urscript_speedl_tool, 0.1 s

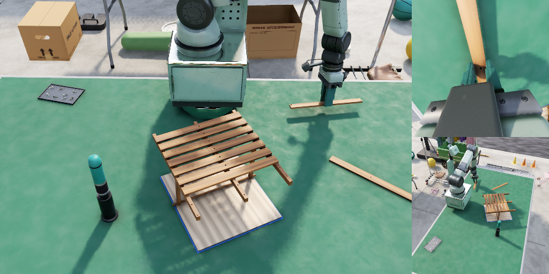R 429 863 1115, 3 99 -17, 14 -17 -98, 23. Camera 910, 0 68 73, 100 0 0

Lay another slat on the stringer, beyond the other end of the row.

speedl(in_tool([0.000, 0.169, -0.015, -0.63, 0.01, 0.04]), a=5)
rq_move(255)
